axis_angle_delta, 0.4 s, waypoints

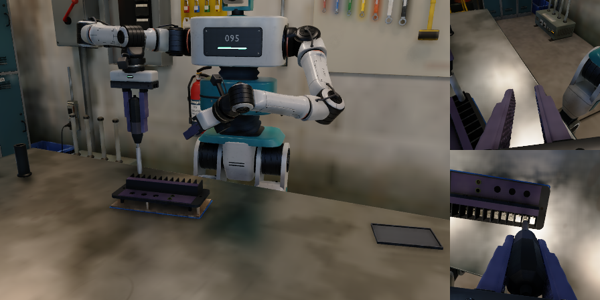R 449 -212 220, 1 0 -100, 1 -100 0, 33. L 377 -65 197, -49 -70 -52, -86 49 15, 30. Base. Camera 1460 332 495, -92 -25 -29, -26 97 0

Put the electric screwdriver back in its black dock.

right position: 0.0 -0.1 2.5; rotation: -0.90 0.42 -0.12 0.1; gripper: 0.0
left position: 0.0 0.0 0.0; rotation: 0.87 -0.33 -0.35 0.1
base: 0.0 0.0 0.0
